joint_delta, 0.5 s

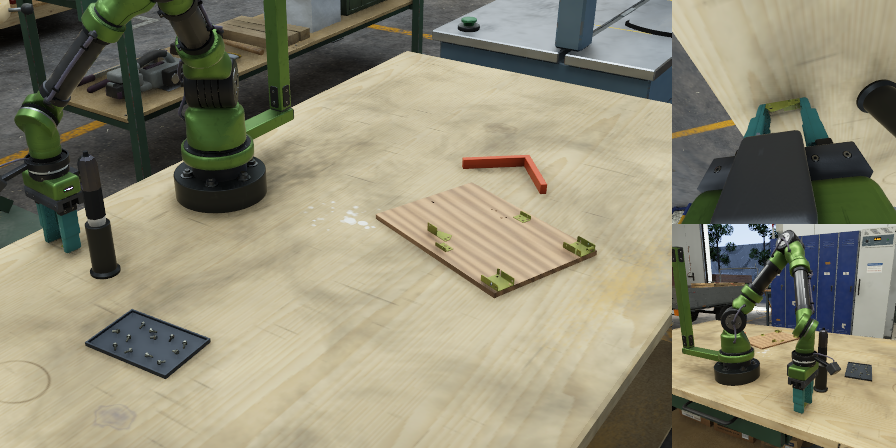R joints 55 36 -58 130 38 46 112, -85 -299 775, 0 0 -100, 100 -7 0, 45. Camera 1064 -1059 1503, -53 70 -48, 80 59 -2

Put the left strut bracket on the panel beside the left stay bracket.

R468478461498454526522490
